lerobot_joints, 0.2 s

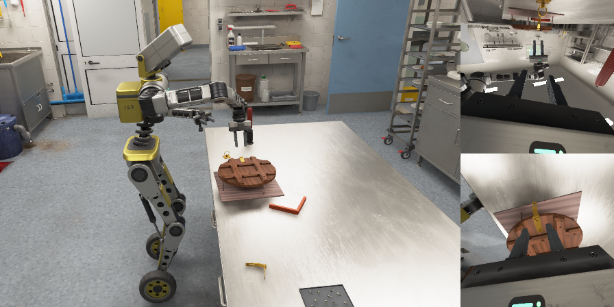R joints 100 5 -122 80 100 -76 -24, 468 -59 147, 2 -27 -96, 100 7 0, 35. L joints -23 38 17 90 -43 83 67, 320 295 150, 37 -92 7, 91 38 17, 40. Torso joints 441. Base. Camera 252 -1836 926, 8 90 -42, 100 -10 -1
{"right_j1.pos": 100.3, "right_j2.pos": 5.5, "right_j3.pos": -122.0, "right_j4.pos": 79.7, "right_j5.pos": 100.0, "right_j6.pos": -76.0, "right_j7.pos": -24.4, "right_grip.pos": 32, "left_j1.pos": -23.5, "left_j2.pos": 37.6, "left_j3.pos": 17.0, "left_j4.pos": 90.1, "left_j5.pos": -42.5, "left_j6.pos": 82.8, "left_j7.pos": 67.1, "left_grip.pos": 36, "t1.pos": 440.6, "forward.pos": 0.0, "left.pos": 0.0, "turn_left.pos": 0.0}

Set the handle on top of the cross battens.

{"right_j1.pos": 100.2, "right_j2.pos": 5.4, "right_j3.pos": -122.0, "right_j4.pos": 79.6, "right_j5.pos": 100.0, "right_j6.pos": -76.0, "right_j7.pos": -24.4, "right_grip.pos": 32, "left_j1.pos": -23.8, "left_j2.pos": 37.4, "left_j3.pos": 17.2, "left_j4.pos": 90.3, "left_j5.pos": -42.5, "left_j6.pos": 82.7, "left_j7.pos": 67.0, "left_grip.pos": 36, "t1.pos": 440.6, "forward.pos": 0.0, "left.pos": 0.0, "turn_left.pos": 0.1}
